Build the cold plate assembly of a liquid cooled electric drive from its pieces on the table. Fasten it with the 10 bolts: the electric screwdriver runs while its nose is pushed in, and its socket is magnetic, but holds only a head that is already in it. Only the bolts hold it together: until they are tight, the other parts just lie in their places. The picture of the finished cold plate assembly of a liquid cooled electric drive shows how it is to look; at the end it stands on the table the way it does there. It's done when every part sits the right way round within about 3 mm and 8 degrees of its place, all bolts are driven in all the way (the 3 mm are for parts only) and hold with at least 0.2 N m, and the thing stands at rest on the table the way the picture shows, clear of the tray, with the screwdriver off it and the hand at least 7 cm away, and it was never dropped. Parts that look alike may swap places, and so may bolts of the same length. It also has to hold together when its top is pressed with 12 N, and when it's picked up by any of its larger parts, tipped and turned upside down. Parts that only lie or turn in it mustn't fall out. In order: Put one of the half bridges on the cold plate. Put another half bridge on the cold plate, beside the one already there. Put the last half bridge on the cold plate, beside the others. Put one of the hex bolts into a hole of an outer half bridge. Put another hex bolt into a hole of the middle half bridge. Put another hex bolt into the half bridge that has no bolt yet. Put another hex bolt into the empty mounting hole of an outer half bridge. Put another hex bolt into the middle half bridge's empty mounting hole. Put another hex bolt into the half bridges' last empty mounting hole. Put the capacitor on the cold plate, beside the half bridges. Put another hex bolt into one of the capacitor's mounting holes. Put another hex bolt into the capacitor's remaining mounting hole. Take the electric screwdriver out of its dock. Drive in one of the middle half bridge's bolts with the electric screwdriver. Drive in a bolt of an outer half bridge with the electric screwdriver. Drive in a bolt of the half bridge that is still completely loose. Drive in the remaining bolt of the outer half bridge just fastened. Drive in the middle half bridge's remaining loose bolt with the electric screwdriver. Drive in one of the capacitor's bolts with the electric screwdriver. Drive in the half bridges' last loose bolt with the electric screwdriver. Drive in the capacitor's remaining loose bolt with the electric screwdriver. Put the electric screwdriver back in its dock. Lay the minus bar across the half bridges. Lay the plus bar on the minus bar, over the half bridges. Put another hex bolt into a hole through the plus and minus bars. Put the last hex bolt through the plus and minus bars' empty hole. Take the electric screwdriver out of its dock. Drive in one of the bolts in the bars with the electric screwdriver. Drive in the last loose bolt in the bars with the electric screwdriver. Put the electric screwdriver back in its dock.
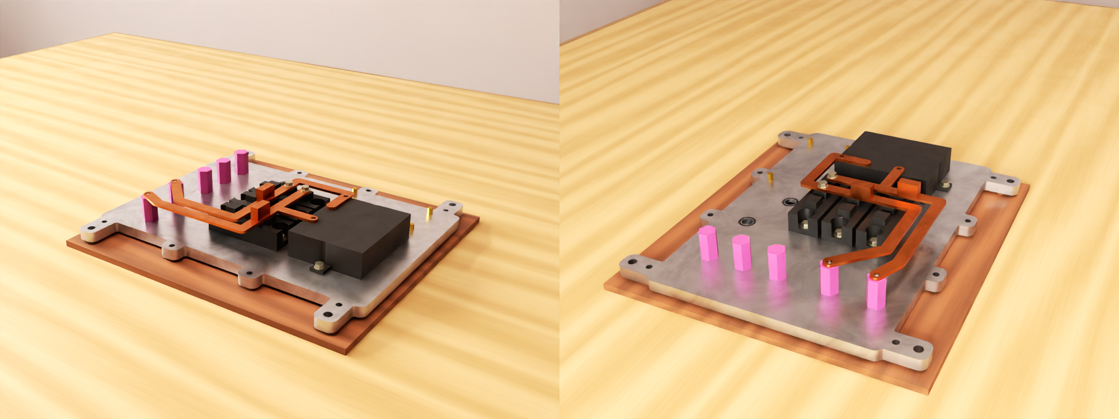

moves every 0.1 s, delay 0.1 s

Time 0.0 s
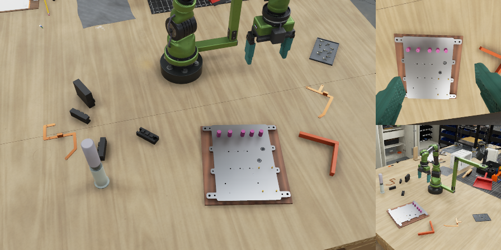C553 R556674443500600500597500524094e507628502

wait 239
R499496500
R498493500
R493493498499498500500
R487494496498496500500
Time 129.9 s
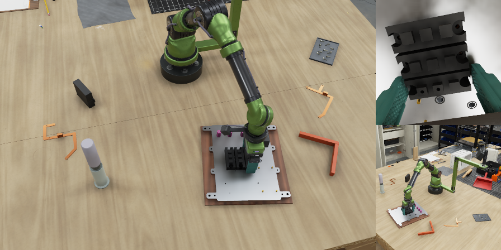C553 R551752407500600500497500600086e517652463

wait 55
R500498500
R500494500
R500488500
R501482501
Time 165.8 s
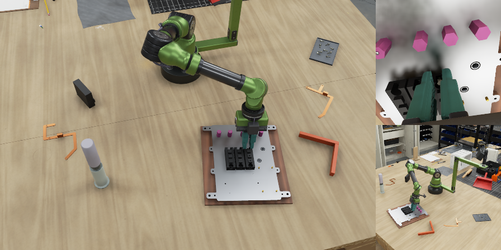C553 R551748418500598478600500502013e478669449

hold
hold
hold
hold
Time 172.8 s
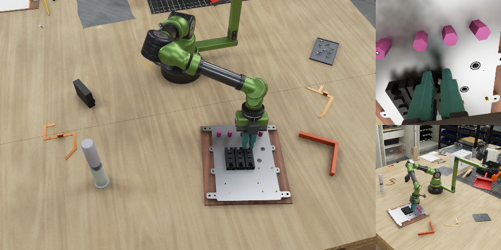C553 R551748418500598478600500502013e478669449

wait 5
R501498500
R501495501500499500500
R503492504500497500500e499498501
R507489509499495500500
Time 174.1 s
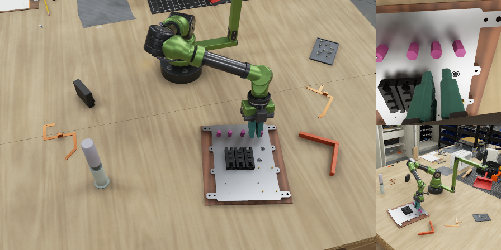C553 R559741428505597475597501524013e481665451

R533495541497475498509
R534496543497474498500
R534497544497474498505e520500498
R533498544497474497500
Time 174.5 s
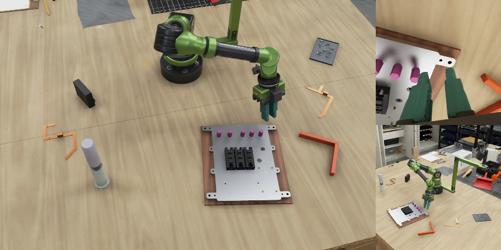C553 R574740446517595475581501558027e489664451

R533498544497474497504
R533499545497474497500e525504498
R533500545498474496500
R533500547499474496500
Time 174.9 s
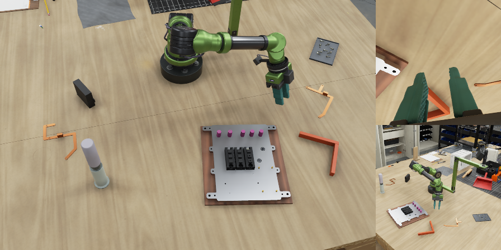C553 R586739463529593479557501582031e497665450

R532500547499475496500e531508500
R532502547499475496500
R531502547499474496505
R530501546499474496500e531513503
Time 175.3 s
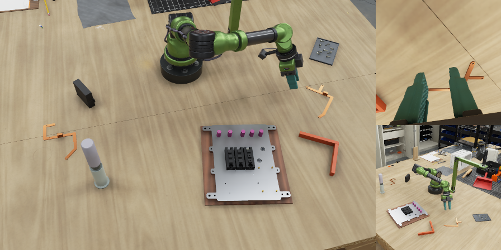C553 R602740486541591493517500599031e514669451

R531501545500474495500
R531502546501474495500
R530503547501474496497
R530503547501474496500
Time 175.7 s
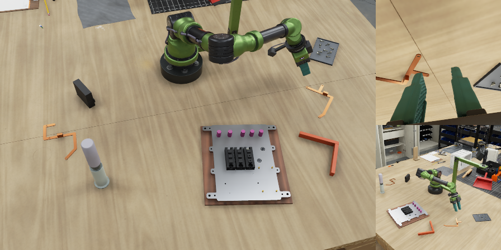C553 R615741506546588510478500598036e528675454

R531504547502474496500e535522513
R532504546502474496500
R531504545502475496500
R529504545502475496500e534526522
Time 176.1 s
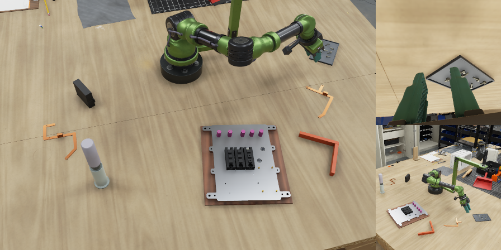C553 R629743526543585530443500582033e544684461

R526505542503477497500
R523509536503480498500
R519511528502484498500
R513511520502488498500
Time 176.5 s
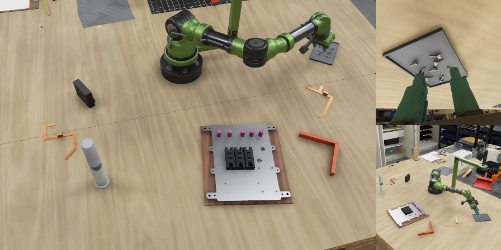C553 R639746542534583545420500561033e556693471

R508510512501493499500
R505508505
R502506502
R501503500500500500500
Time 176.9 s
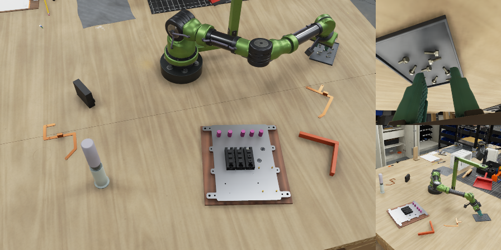C553 R641750545531582547417500555033e559697475

hold
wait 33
R500500500500500500497
R500502500500499500500
R500504500500499500490
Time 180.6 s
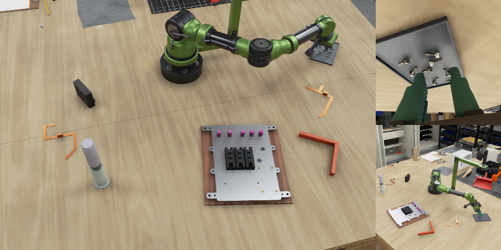C553 R641750545531582548416500555033e559697475

R500507501500498500500
R501508502
R501507501500499500500
R500505501
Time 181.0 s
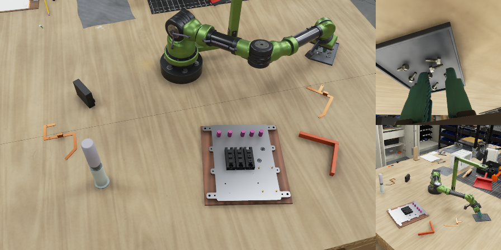C553 R642753546530582548415500553023e560699475

R500503500
R500502500
hold
hold
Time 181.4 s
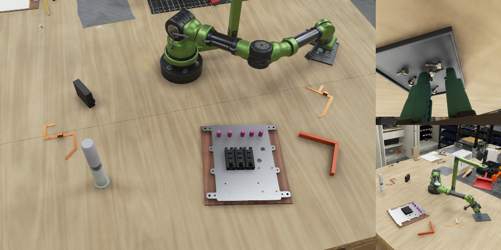C553 R642754546530582548415500553023e560699475

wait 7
R500500500500500500490
hold
hold
hold
hold
hold
hold
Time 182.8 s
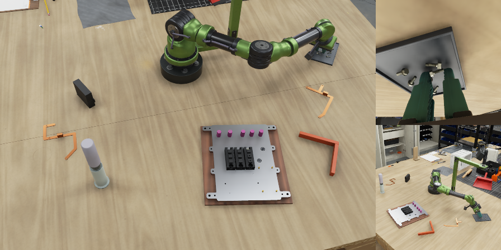C553 R642754546530582548415500553018e560699475

R500500500500500500493
hold
R500500500500500500504
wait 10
R500499500
R500497500
R500495500500502500500
R501493499500508500500e497497496
R502493496500516500500
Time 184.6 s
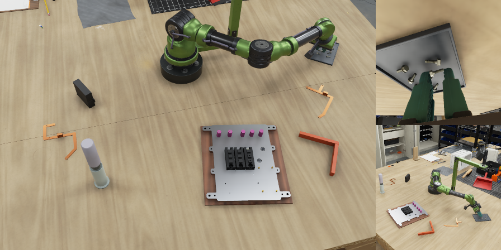C553 R642752546532582547418500557018e559698475

R502495493500525500500
R502498491500531500500
R502500491501535500500e499480503
R502500490501536500500
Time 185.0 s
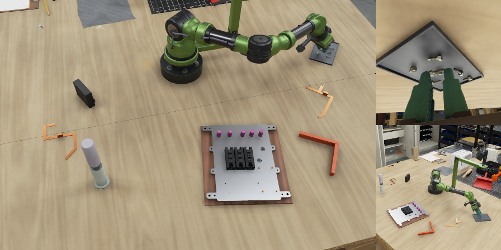C553 R643751542550582529449501586018e558690474

R502500490500537500500
R502500489500537500500e508486520
R502500490501537500500
R501501490501534500500
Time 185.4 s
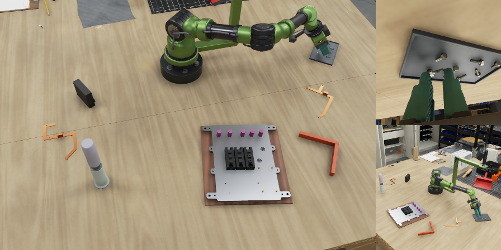C553 R644751538557582503494501600018e560685479

R500502492500528500500
R500503494500521500500
R500506496500512501500
R500507498500505501500
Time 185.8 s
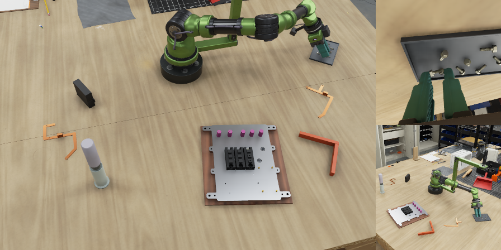C553 R644752535554582481533500595018e564682490

R500506500
R500503500
hold
R500501500
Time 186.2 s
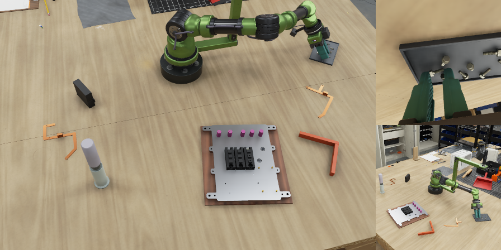C553 R644754535554582480534500594018e564683490

hold
hold
R500500500500500500514
R500500500500500500506
hold
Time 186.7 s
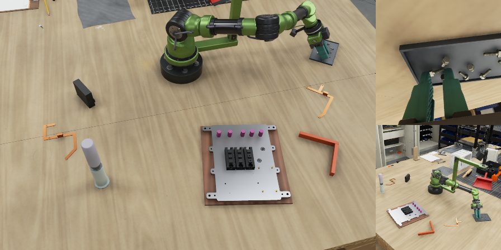C553 R644754535554582480534500594018e564683490

hold
hold
hold
hold
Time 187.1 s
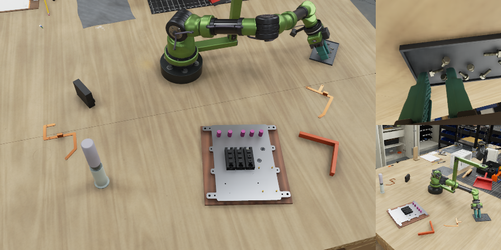C553 R644754535554582480534500594024e564683490

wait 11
R500498500500501500500
R500496500
R500495500502503503500
R500495499504508509500
R499495499506514514500e506505513
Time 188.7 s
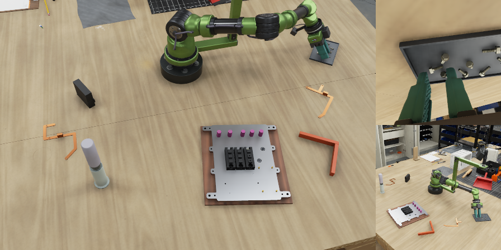C553 R644753535552583480536500593024e564682490

R498498499510519519500
R498501499513522521500
R498502500516523521500
R498502500518523520500
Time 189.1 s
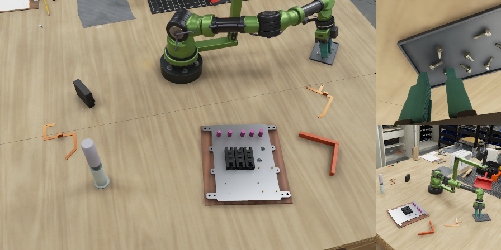C553 R643751534524596483559500581024e568686498

R498501499519523518500
R498500499519521515500
R499500499516517511500
R500499499513514508500
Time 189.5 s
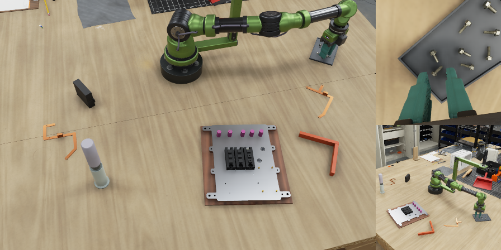C553 R642752534495600508582500557024e571693507

R500498501511512506500e502517503
R500498499514515506500
R499500498520520508500
R498499499524522508500e493522461
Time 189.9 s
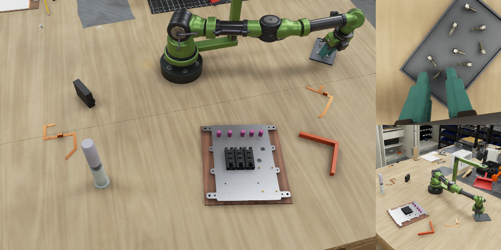C553 R642751535488595530592500538024e571699507

R498498500526523506500
R499496499527524503500
R499496500527524501500
R499496500526523498500
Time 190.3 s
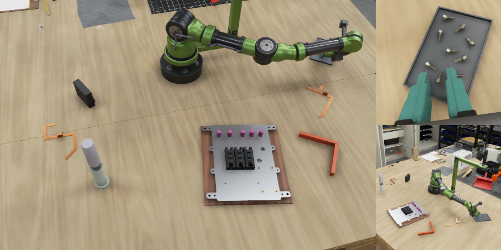C553 R641751534497576565600500505024e566711487

R500497499525522496500e463549465
R500497499521518496500e467537475
R499498500515513497500e476524484
R499499501509507498500
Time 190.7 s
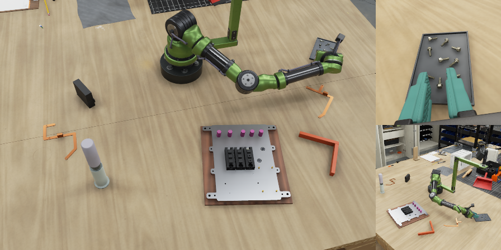C553 R641749534526546585596500471024e549733471

hold
hold
hold
hold
hold
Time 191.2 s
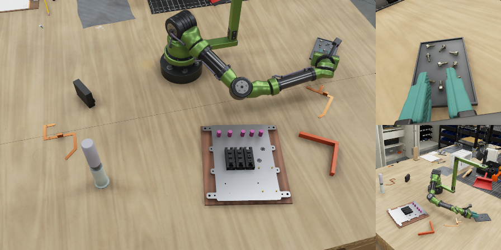C553 R641749534530541586595500467024e547735470

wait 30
R500500500500501500496
R500501501e499497497
R500503501500501500489
R500504502500502500500e498498497
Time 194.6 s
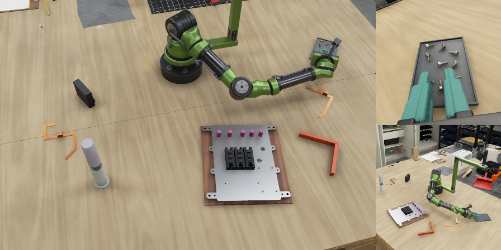C553 R641750535530541586594500467013e547734470

R500506502
R500505500e499498498
R500505500
R501504500e500496498
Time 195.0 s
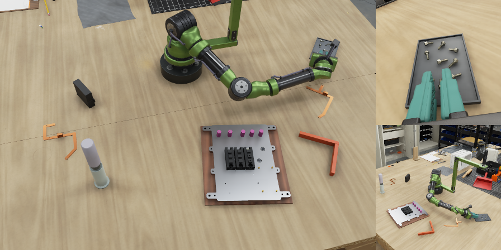C553 R641752535532541585594500465013e546734469

hold
R500501499
hold
hold
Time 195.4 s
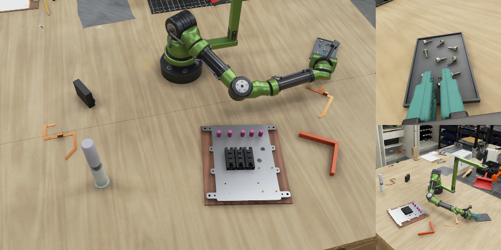C553 R641753535532541585594500465013e547733468

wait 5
R500500500500500500488
hold
hold
hold
hold
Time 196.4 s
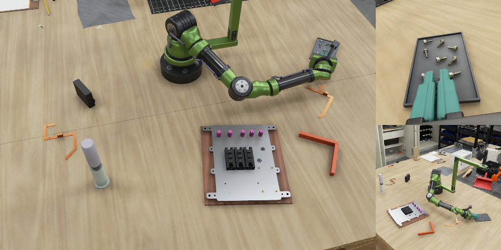C553 R641753535532541585594500465007e547733468

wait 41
R500499500
R500496500
R500492499e501490495
R496489495497500501500
R490487489494500502500e495474483
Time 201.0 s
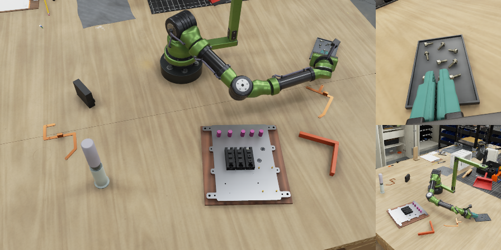C553 R640750534532543585594500465007e546729466

R483485480490500504500
R477486472486500505500
R471490465481499507500
R466495459476499509500
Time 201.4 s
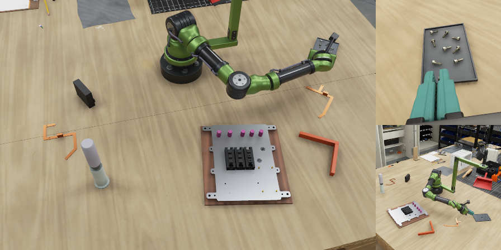C553 R631744523528561574594499465007e541713456

R462497455472499511500
R460497454470498512500
R460497453470497511500e484443499
R461497452470496510500
